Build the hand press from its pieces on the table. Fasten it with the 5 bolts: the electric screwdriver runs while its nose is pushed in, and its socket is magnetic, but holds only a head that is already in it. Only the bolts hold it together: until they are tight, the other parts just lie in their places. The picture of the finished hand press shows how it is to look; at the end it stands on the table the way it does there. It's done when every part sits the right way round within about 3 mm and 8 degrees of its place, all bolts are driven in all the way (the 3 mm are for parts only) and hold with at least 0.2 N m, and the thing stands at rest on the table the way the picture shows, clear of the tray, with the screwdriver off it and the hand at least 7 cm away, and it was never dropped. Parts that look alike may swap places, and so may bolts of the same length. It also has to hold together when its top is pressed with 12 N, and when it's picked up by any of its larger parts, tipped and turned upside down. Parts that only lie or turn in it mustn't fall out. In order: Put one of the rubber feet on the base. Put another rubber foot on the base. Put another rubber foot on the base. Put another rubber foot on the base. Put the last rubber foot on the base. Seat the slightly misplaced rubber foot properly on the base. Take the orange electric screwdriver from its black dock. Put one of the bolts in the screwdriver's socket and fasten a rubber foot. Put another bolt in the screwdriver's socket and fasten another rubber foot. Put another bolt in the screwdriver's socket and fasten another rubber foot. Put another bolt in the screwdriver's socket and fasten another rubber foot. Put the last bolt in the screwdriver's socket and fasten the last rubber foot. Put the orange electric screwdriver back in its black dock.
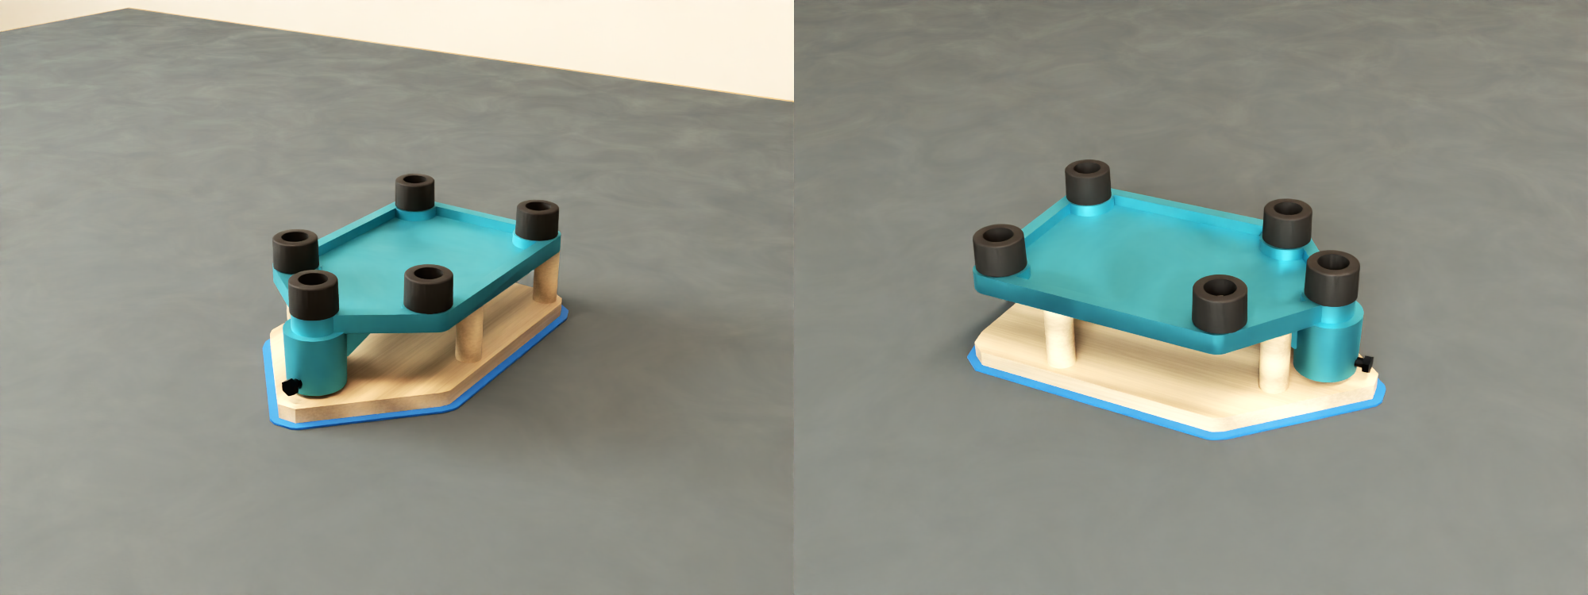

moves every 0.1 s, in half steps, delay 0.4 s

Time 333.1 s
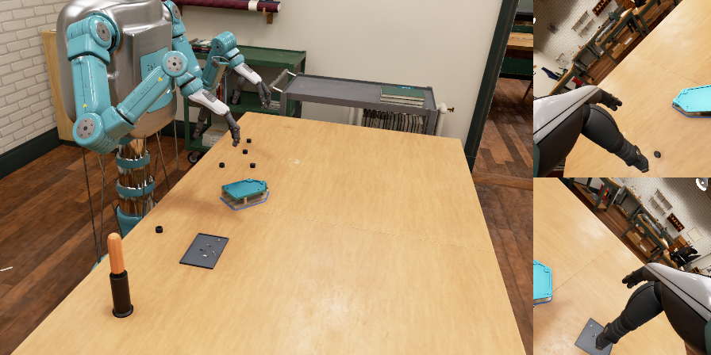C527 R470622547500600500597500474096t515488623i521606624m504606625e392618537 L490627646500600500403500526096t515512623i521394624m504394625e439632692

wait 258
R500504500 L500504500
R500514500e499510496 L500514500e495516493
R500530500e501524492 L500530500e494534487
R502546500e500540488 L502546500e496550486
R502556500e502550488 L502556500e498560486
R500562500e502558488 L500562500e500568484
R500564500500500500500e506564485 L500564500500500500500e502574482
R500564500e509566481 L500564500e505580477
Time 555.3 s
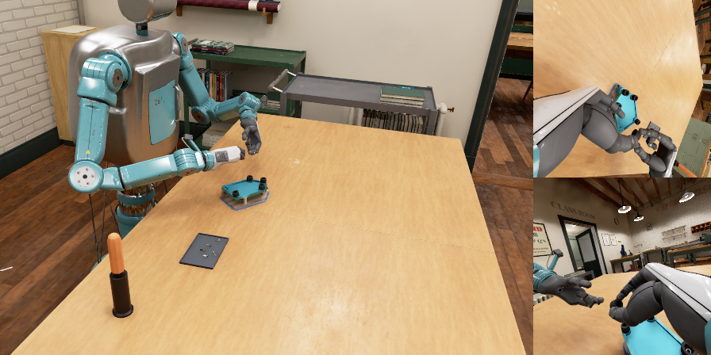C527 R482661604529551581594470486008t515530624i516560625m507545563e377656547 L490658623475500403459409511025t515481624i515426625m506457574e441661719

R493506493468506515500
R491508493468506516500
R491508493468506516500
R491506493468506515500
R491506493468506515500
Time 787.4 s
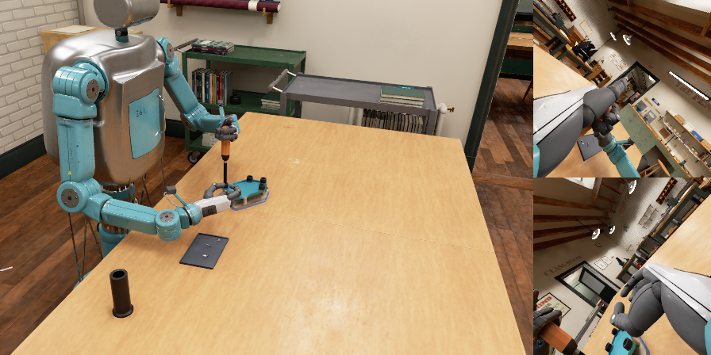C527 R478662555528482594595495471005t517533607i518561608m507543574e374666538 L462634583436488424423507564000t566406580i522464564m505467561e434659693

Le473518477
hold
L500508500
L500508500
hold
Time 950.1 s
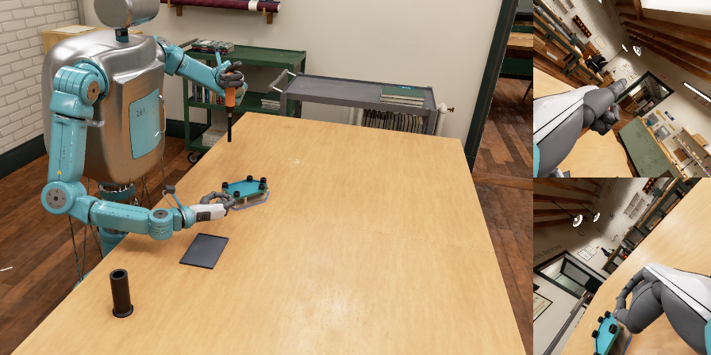C527 R476669554527489596596507473000t518541606i519553607m507545562e370663529 L469586562450491414413502550000t564404580i522463561m505465558e473626679

R518478532
R518480526
R515484520t501504497
R510488515
R505494509
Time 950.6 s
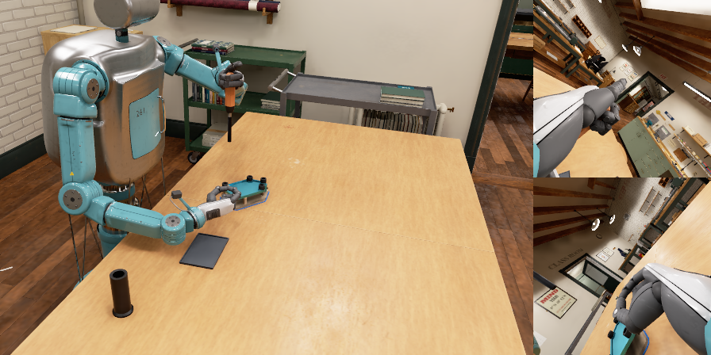C527 R479664560519481596598500480000t518541606i519553607m507545562e377664533 L468586562450491414413502550000t564404580i522463561m505465558e473626679

R503498504
hold
hold
hold
hold
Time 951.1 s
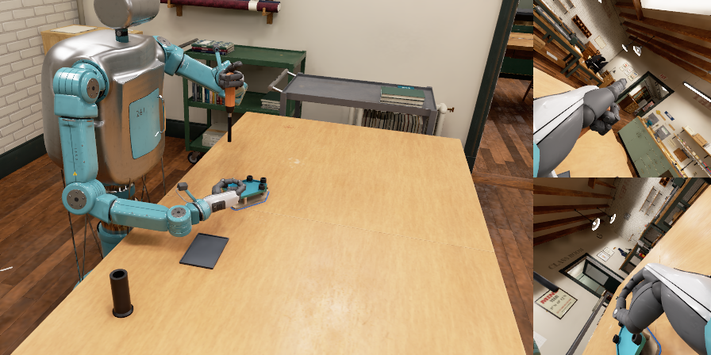C527 R482662563519481596598501480000t518541605i519553607m507545562e378665534 L469586562450491414413502550000t564404580i522463561m505465558e473626679

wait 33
R500500500500502498500 L501504496
R500500500500506498500 L504512487502498500500
R500500500500510498500 L507522477502494500500
R498500500498510498500 L510530468502492500500
R500500498498510498500 L513536460500492500500
R500500498500510498500 L514542456500490500500
R500500500500508498500 L512544458502490502500
L510540468502492502500e480526470
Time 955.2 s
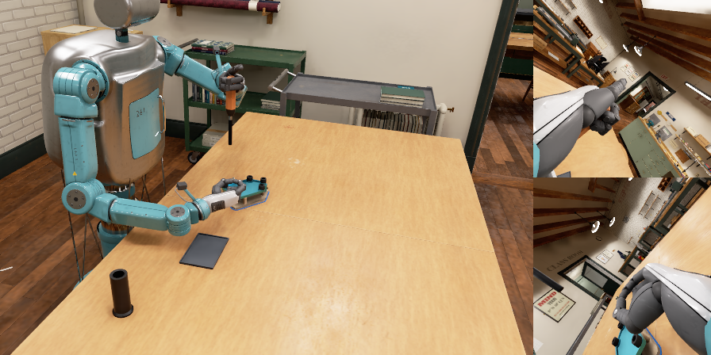C527 R482662563524481595597499476000t518541605i519553607m507545562e376665536 L470589559452491413412501548000t564404580i522463561m505465558e471630675

L507536479502494500500
L505532489
L501528496
L500524498
L500520500
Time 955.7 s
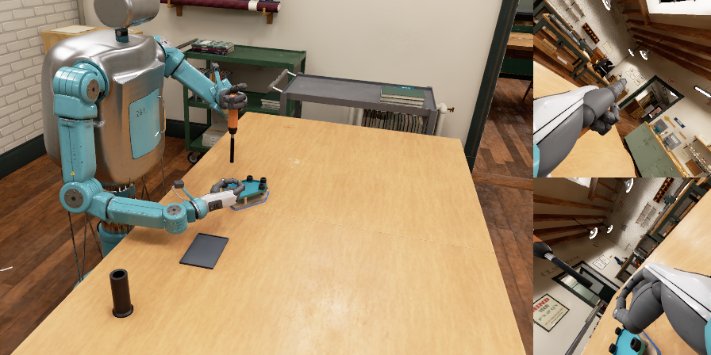C527 R482662563529482594595498470000t518541605i519553607m507545562e375666538 L473600549459491409409500541000t564404580i522463561m505465558e465638667

L500514500
L500508500
hold
L500500500500500500500
hold
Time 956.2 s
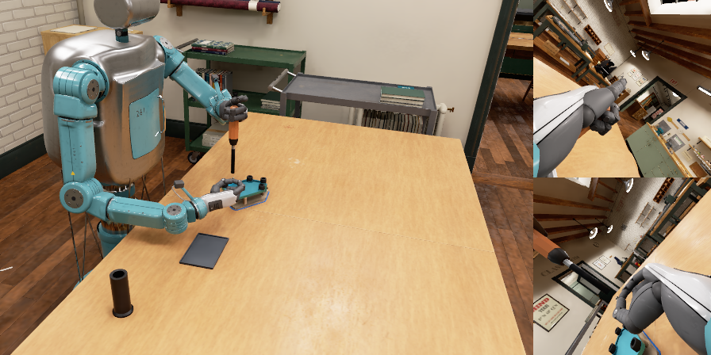C527 R482662563529482594595498470000t518541605i519553607m507545562e375666538 L474607548460492409408500540000t564404580i522463561m505465558e463641667

hold
hold
hold
hold
hold
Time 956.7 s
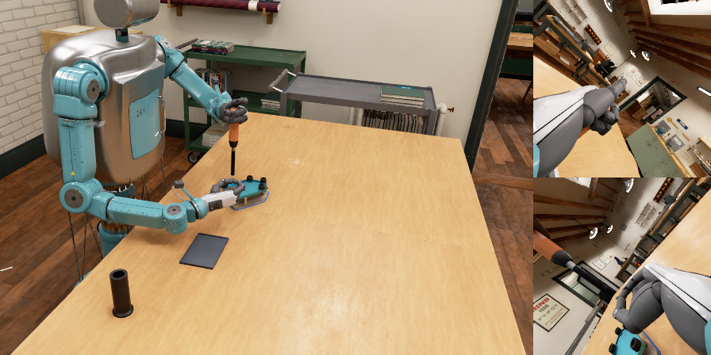C527 R482662563529482594595498470000t518541605i519553607m507545562e375666538 L474608548460491409408500540000t564404580i522463561m505465558e462642667

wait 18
Rt502505498
hold
L500498500502500498500
L500496500504500497500
L500494500506500497500
Rt500505497 L500496500504500497500
hold
hold
hold
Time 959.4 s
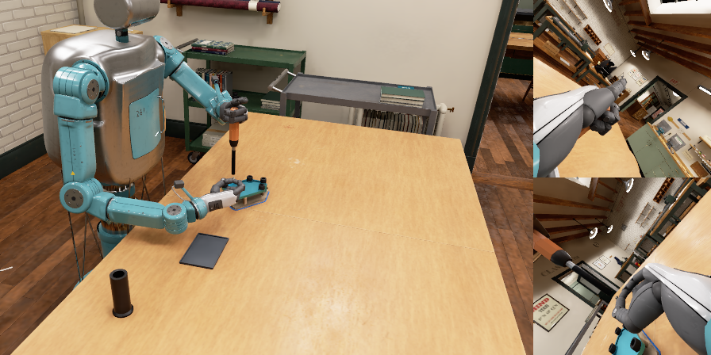C527 R482662563529482594595498470000t519541606i519553607m507545562e375666538 L474607548460493409408500540000t564404580i522463561m505465558e464641667

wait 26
R500500500498500498500 L498502498
R500500500493500495500 L497504496
R500500500493500493500 L497506496
R500500500493500493500 L500508498
L500508500
R500498500t499505497 L500506500
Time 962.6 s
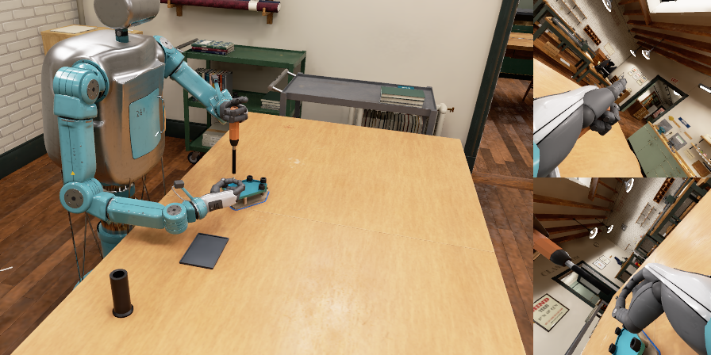C527 R482662563529482594595497470000t519541606i519553607m507545562e375666538 L474607548460494409408501540000t564404580i522463561m505465558e464641667

hold
Ri501496498
hold
hold
hold
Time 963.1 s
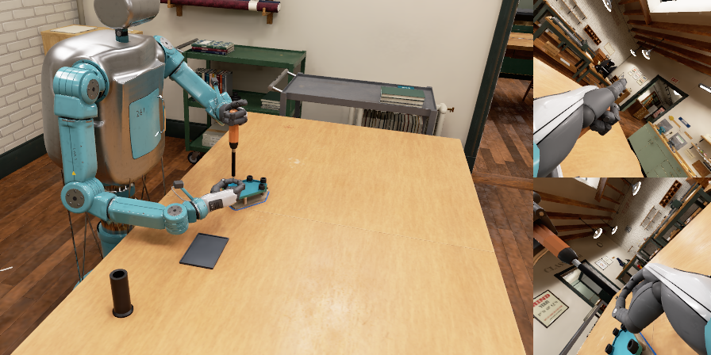C527 R482662563529485595595492470000t519541606i519553607m507545562e376666539 L474609547460494409408501540000t564404580i522463561m505465558e463642667

hold
hold
hold
hold
hold
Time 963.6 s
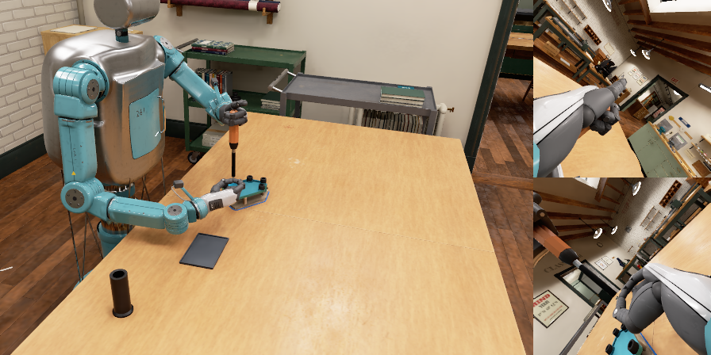C527 R482662563529485595595492470000t518541606i520553607m507545562e376666539 L474609547460494409408501540000t564404580i522463561m505465558e463642667

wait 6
L498500500
L498502500
hold
Rt501505497
L500500500
hold
L500502500
hold
hold
hold
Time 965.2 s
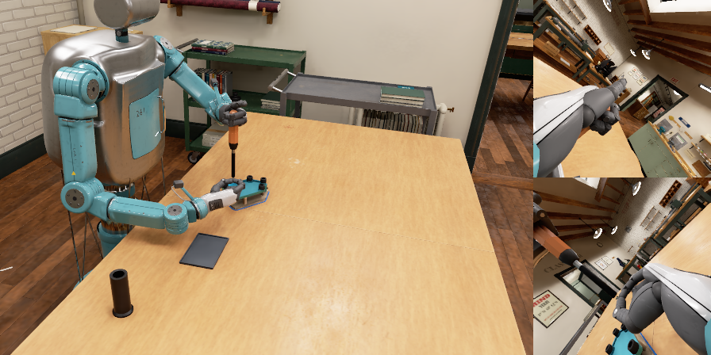C527 R482662563529485595595492470000t518541606i520553607m507545562e376666539 L473610547460494409408501540000t564404580i522463561m505465558e462642667

hold
hold
hold
Le472528486
hold
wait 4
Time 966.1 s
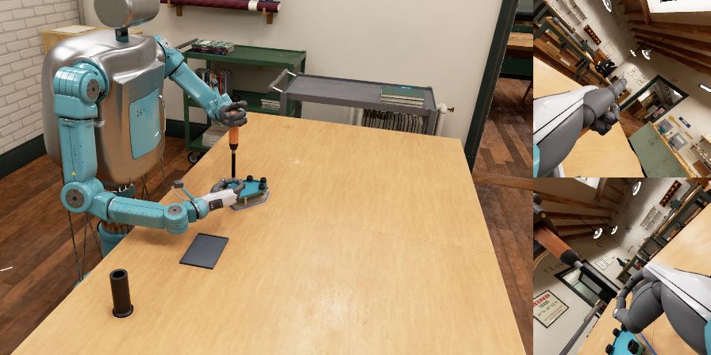C527 R482662563529485595595492470000t518541606i520553607m507545562e376666539 L474610547460494409408501540000t564404580i522463561m505465558e459646665

hold
hold
Ri500496498
hold
hold
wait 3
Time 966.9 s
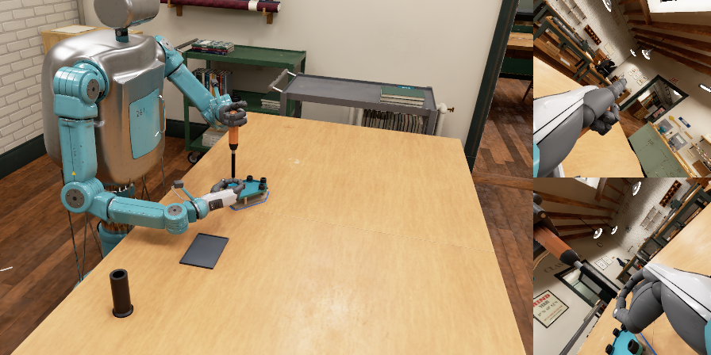C527 R482662563529485595595492470000t518541606i519553607m507545562e376666539 L473610547460494409408501540000t564404580i522463561m505465558e459646665

L500500502
L498502502
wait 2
L500500500
hold
L500502502
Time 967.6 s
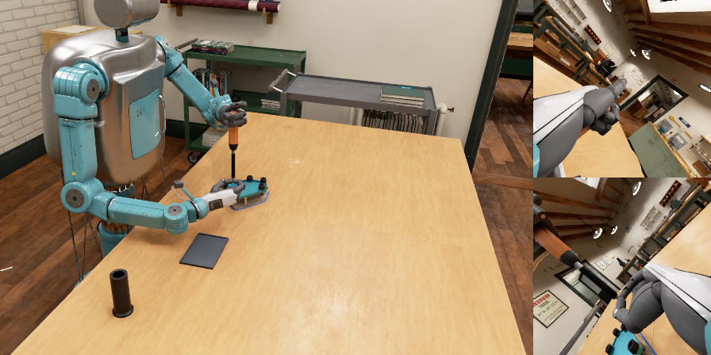C527 R482662563529485595595492470000t518541606i519553607m507545562e376666539 L473610547460494409408501540000t564404580i522463561m505465558e458646665

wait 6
Le465530481
hold
R500500498t501505496 L498500500
hold
L500500500
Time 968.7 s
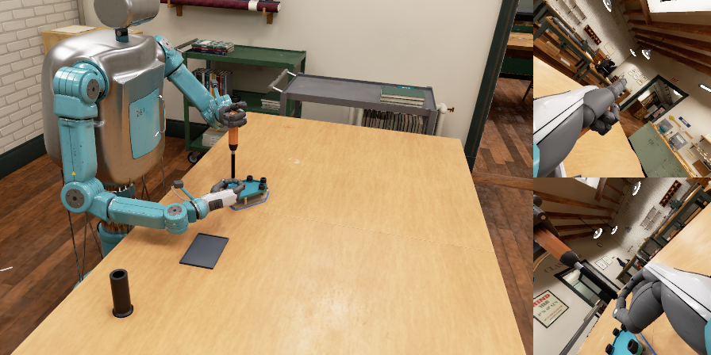C527 R482662563529485595595492470000t518541606i519553607m507545562e376666539 L473611548460494409408501540000t564404580i522463561m505465558e458646665

hold
L498500500
hold
L500500502
hold
L500500500
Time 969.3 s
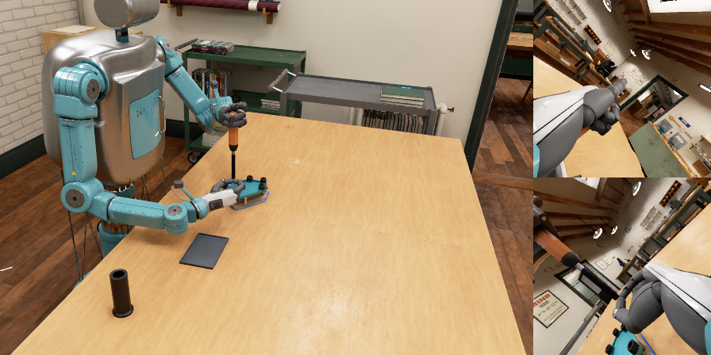C527 R482662563529485595595492470000t518541606i519553607m507545562e376666539 L473611548460494409408501540000t564404580i522463561m505465557e454650663

hold
R500500500500498500500 L500502500
R500500500500494500500
R502500500500488500500 L500500500
R502498500500482498500
R500498500500480500500 L500500500
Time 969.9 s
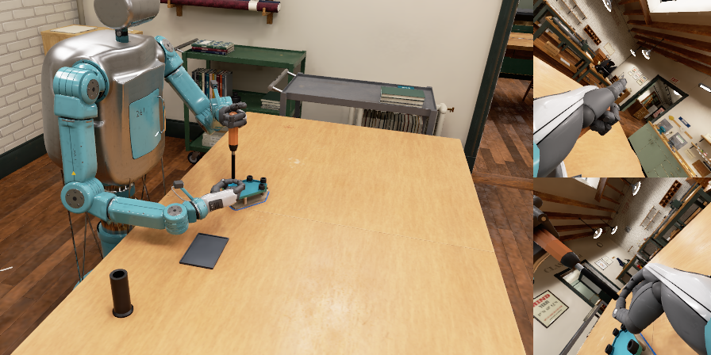C527 R482662563528485595595492470000t518541606i519553607m507545562e376666538 L473611548460494409408501540000t564404580i522463561m504465558e454650663

R498498500500486500500
R498500500498496500500
R500500500498512500500
R500500500500526500500e465506523
R498498500500532500500
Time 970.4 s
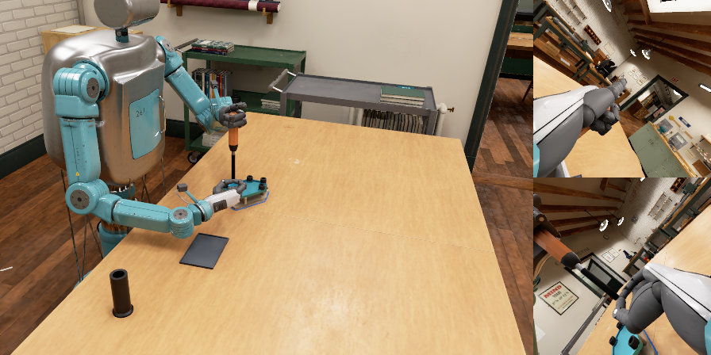C527 R481662563515485598598491483000t518541606i519553607m507545562e381665534 L473611548460494409408501540000t564404580i522463561m505465558e454650663

R496498503500532500500e456508532
R496500503500526500500
R498498502500518500500
R500498498500500500500
R500498498502486500500
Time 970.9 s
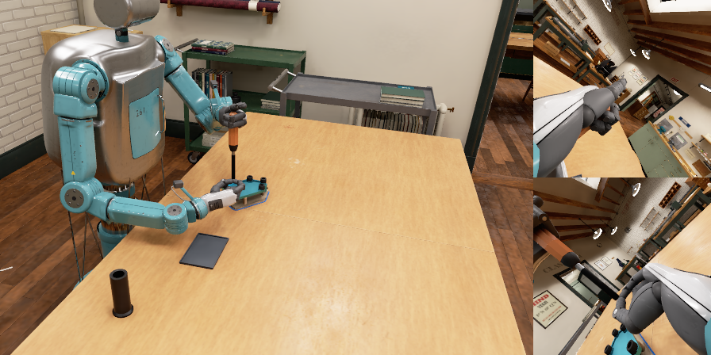C527 R482662563532486594594491466000t518541606i519553607m507545562e375666538 L473611548460494409408501540000t564404580i522463561m505465558e454650663

R502500498500480500500 L500500500
R504500499500480500500
hold
R500500500500494500500
hold
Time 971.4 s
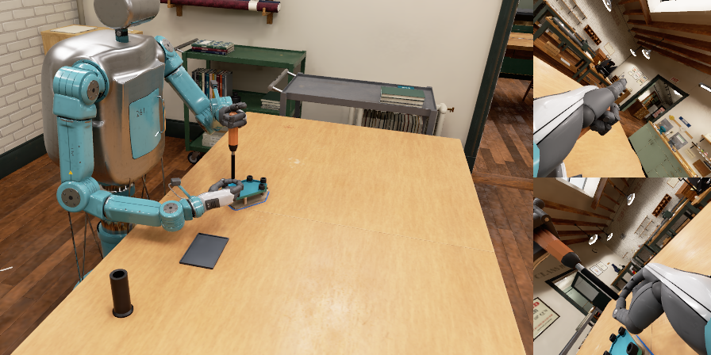C527 R482662563534486593593491465000t518541606i519553607m507545562e373666539 L473611548460494409408501540000t564404580i522463561m505465558e454650663

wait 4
L500498500
L500494500
L500490500
R500500500 L500484500
L498480500
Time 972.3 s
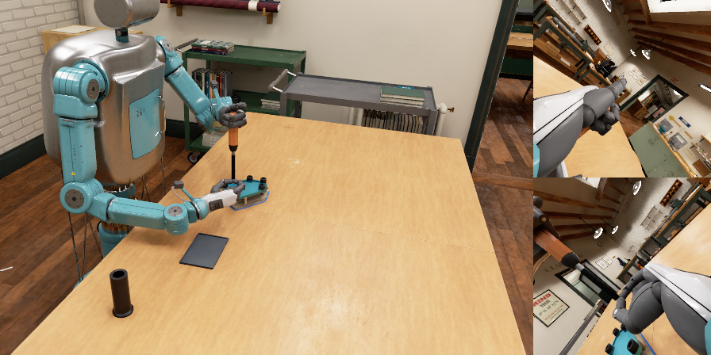C527 R482662563528485595595491471000t518541606i519553607m507545562e376665537 L473611548460494409408501540000t564404580i522463561m505465558e454650663

L498478500
L500480500
Rt500504498i501497499 L500484500
L500488500
L500500500
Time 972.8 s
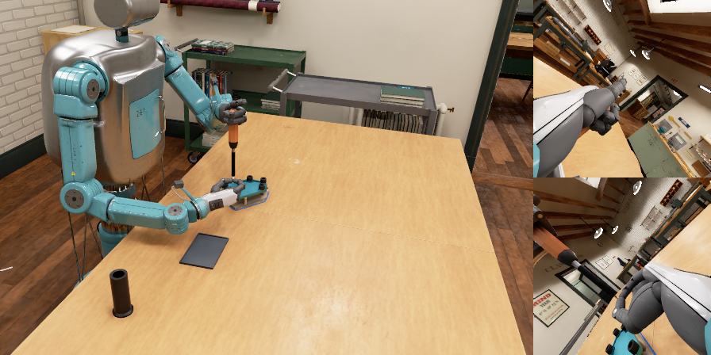C527 R482662563528486595595491471000t519541605i519552606m507545562e376665537 L473608548460493409408501540000t564404580i522463561m504465558e454649662

Rt499505498i500497499
hold
Ri500496498
Rt500505497
hold
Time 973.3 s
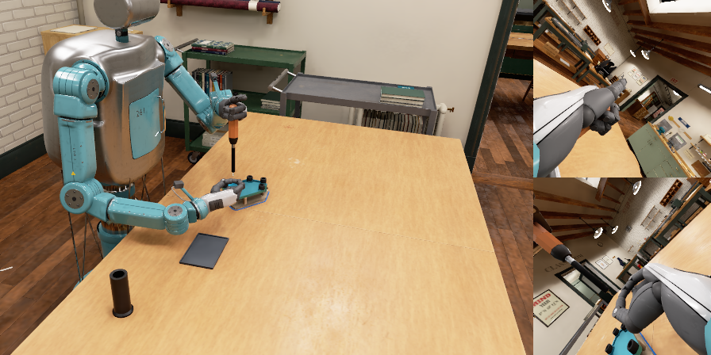C527 R482662563528486595595491471000t519541606i520552607m507545562e376665537 L473606548460494409408501540000t564404580i522463561m504465557e455649661

hold
hold
hold
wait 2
L500494500
L500488500
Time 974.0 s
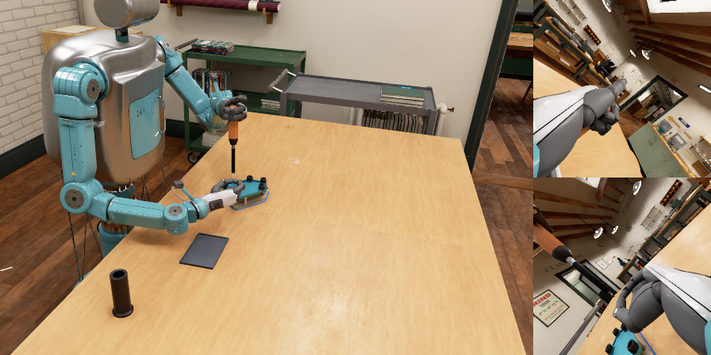C527 R482662563528485595595491471000t518542606i519552607m507545562e376665537 L473606548460494409408501540000t564404580i522463561m504465557e455649661

R498500498496502503500t500503498i500498499m500500502 L501484504
R497498494491506505500t500497500i500504500m500500504 L503484510
R495498491483510508500t500491502i499508501m500497508 L512496529500508500500
R492496489479514511500i499509501m500499506 L523510547500518500500
R493496491479514511500t500494500 L528518557500522500500
R493496493479514511500m499500505 L525516553500522500500e566410598
R493498491479514511500 L522514545500518500500e573370591
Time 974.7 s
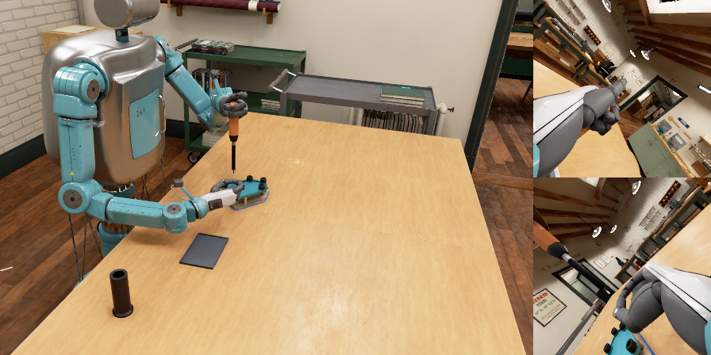C527 R482662562531491595595492468000t518541606i519553607m507545565e373665534 L474603549459493409409501541000t564404580i522463561m504465557e457647664

R493496491483512510500m500500502 L525512537500510500500
R495496493487510508500m500500501e491472447 L525510537500508500500e553344547
R495496497489508506500 L521510534500510500500
R495496497489506506500m500500501 L511508535500514500500
R493494495485508506500 L516510540502510500500
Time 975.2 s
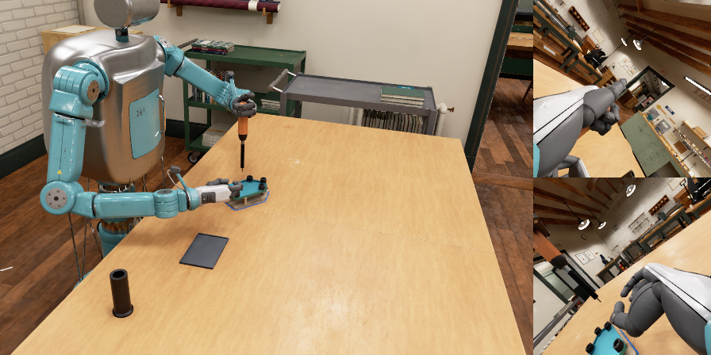C527 R480662559542512590591495458004t518533606i518561608m506543574e366659521 L479607562444492417417501556000t564404580i522463561m504465557e474621686

R491496493477514511500 L521514554502508500500
R492496489476518513500 L527518563502506500500
R494498487478518513500 L530520569e492466531
R495500491481512509500 L529520567500504500500
R497498494487508506500 L529520567
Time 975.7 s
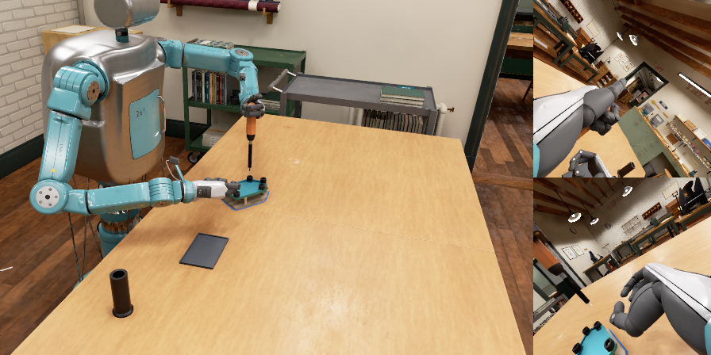C527 R479661558548526584587494452004t518533606i518561608m506543574e363659522 L484610572438492422421501562000t564404580i522463561m504465557e478599693

R497498496493506505500 L526522559
L520524546
L514526528
L506530513
L501530506
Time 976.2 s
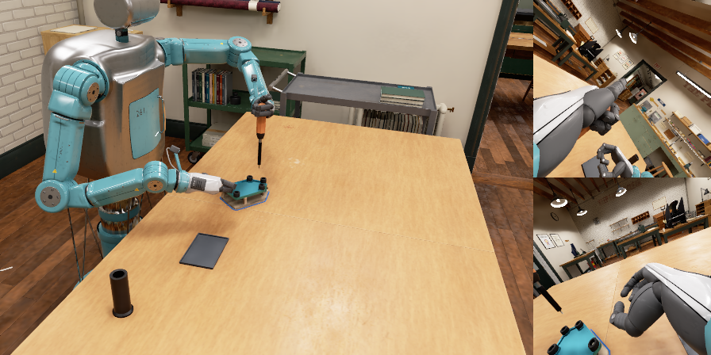C527 R478662555554542573582493443004t518533606i518561608m506543574e361663532 L491615588436491423423501564000t564404580i522463561m504465557e476594700

L500526502
R500500500 L500520500
L500514498
L500508500
L500504500
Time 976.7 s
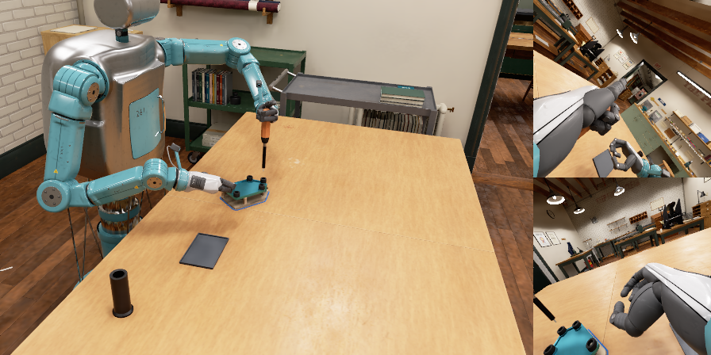C527 R478662555555544571581494442004t518533606i518561608m506543574e362663533 L494623596436491424423501564000t564404580i522463561m504465557e475597702

hold
hold
hold
hold
hold
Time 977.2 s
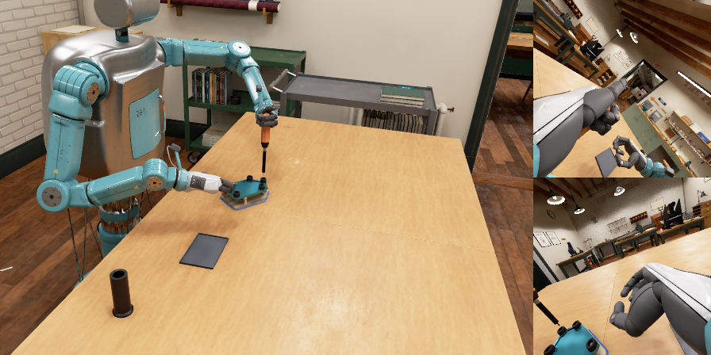C527 R478662555555544571581494442004t518533606i518561608m506543574e362663533 L494626595436491424423501564000t564404580i522463561m504465557e475599701

hold
hold
hold
hold
hold
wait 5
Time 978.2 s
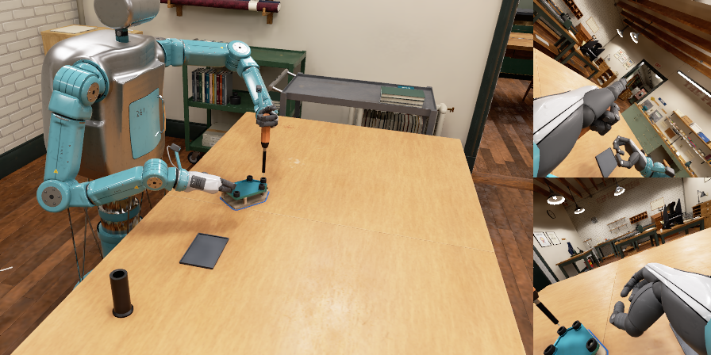C527 R478662555554544571581494442004t518533606i518561608m506543574e362663533 L494626595436491424423501564000t564404580i522463561m504465557e475599701

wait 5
L500500500
L500502502
L501506504
L501508506
L501510506
L501510506
